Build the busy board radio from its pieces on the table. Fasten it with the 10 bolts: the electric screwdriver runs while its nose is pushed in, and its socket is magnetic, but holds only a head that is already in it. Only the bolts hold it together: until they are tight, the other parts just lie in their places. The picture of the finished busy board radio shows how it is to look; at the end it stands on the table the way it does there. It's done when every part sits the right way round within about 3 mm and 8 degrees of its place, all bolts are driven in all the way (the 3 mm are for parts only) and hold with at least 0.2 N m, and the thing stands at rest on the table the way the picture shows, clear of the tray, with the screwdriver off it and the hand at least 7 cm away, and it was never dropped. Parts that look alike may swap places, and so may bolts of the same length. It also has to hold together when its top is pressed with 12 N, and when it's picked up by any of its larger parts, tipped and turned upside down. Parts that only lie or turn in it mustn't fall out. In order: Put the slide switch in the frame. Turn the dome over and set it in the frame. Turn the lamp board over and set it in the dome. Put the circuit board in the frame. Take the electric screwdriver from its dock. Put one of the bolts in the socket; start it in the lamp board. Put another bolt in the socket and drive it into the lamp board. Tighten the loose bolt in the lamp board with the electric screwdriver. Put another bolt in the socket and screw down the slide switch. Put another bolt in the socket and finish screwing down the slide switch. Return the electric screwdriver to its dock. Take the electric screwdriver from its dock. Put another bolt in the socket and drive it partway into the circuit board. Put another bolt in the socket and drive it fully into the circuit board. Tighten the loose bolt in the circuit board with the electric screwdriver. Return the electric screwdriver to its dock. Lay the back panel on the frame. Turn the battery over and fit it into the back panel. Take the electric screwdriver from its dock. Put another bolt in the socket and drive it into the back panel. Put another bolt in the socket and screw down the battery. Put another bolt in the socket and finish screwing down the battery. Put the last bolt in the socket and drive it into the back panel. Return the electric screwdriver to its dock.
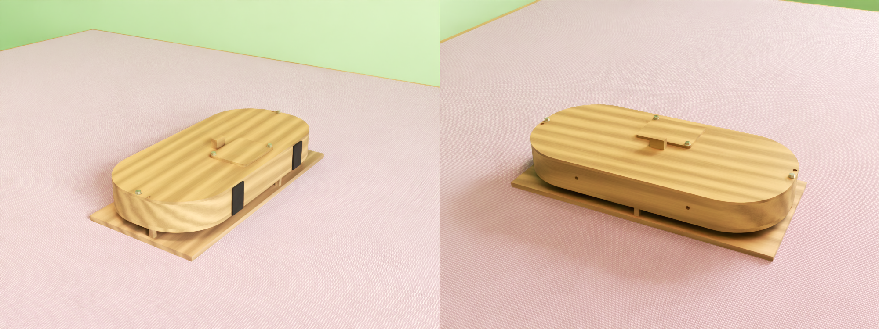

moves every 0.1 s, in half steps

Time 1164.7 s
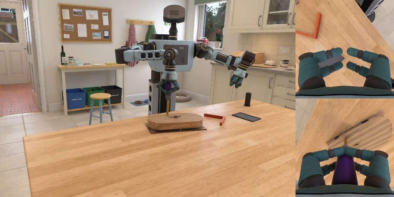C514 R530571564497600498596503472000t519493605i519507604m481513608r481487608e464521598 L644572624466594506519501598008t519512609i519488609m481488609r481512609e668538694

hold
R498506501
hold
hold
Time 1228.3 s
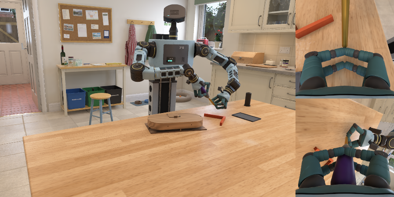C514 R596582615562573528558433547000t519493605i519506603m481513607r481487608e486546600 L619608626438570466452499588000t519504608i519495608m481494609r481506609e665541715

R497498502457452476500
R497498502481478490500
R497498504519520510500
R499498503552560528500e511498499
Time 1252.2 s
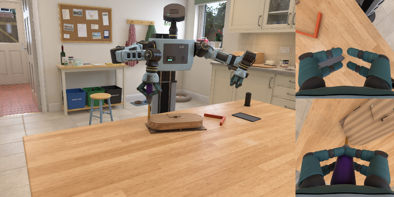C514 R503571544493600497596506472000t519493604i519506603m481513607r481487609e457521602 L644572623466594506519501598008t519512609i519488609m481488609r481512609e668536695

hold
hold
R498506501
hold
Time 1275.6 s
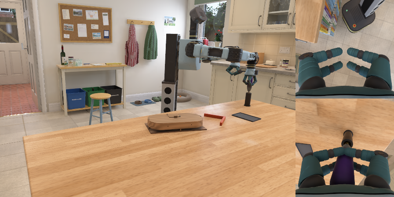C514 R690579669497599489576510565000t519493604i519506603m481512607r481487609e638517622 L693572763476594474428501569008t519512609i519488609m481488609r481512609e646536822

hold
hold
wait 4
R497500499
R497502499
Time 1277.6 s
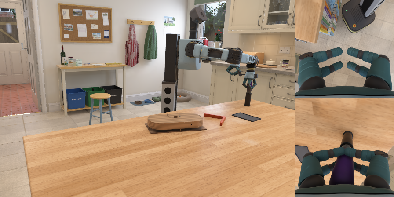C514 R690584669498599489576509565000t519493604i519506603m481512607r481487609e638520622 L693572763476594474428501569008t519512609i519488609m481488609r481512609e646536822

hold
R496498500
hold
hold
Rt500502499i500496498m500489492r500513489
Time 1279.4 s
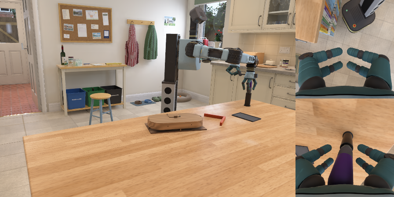C514 R690584669498599489576509565054t519465618i519535618m481535618r481464618e638520622 L693572763476594474428501569008t519512609i519488609m481488609r481512609e646536822

R497482499
R497466499
R497452499
R498434497
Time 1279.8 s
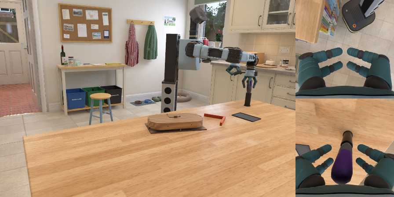C514 R690579669498599489576509565054t519465618i519535618m481535618r481464618e638518622 L693572763476594474428501569008t519512609i519488609m481488609r481512609e646536822

R496422497
R497414499
R497418502
R497426504
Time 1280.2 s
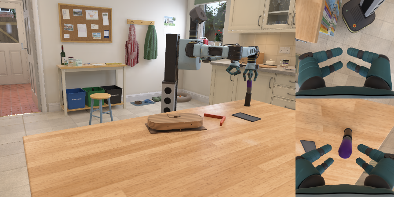C514 R690565669498599489576509565054t519465618i519535618m481535618r481464618e638513621 L693572763476594474428501569008t519512609i519488609m481488609r481512609e646536822

R497436502
R497452499e504474507
R499466498
R499482498
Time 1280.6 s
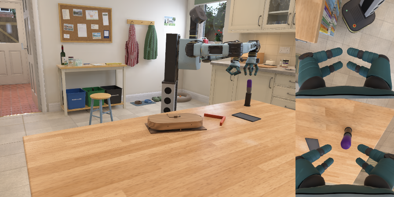C514 R690556670498599489576509565054t519465618i519535618m481535618r481464618e638508622 L693572763476594474428501569008t519512609i519488609m481488609r481512609e646535822

hold
hold
hold
hold
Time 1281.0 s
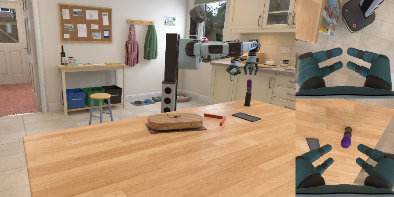C514 R690555670498599489576509565054t519465618i519535618m481535618r481464618e638508622 L693572763476594474428501569008t519512609i519488609m481488609r481512609e646535822

hold
hold
hold
hold
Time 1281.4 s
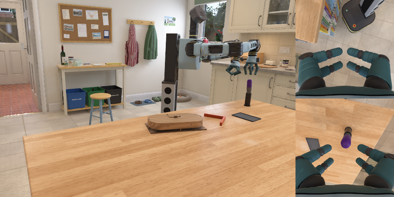C514 R690555670498599489576509565054t519465618i519535618m481535618r481464618e638508622 L693572763476594474428501569008t519512609i519488609m481488609r481512609e646535822

done
